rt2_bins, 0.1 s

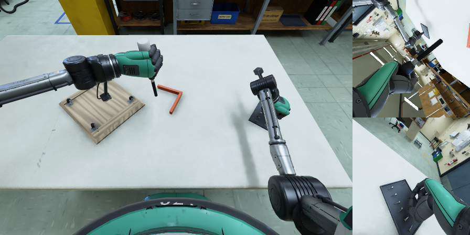R 483 -409 17, 0 -8 -100, -4 -100 8, 0, tips 18 40 105, 19 53 107, 7 45 63, -10 43 56, -22 42 51. L 530 57 279, 91 -42 -7, 42 90 10, 0, tips 35 -64 103, 20 -37 68, 6 -36 69, -9 -32 64, -22 -31 61. Base. Head 0 52. Camera 112 0 562, 54 0 -84, 0 -100 0

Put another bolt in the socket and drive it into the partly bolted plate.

0 127 131 133 131 124 134 255 128 128 128 128 128 128 128 128 128 128 128 128 128 128 128 127 123 128 120 128 128 255 128 128 128 128 128 128 128 128 128 128 128 128 128 127 127 128 128 128 128 128
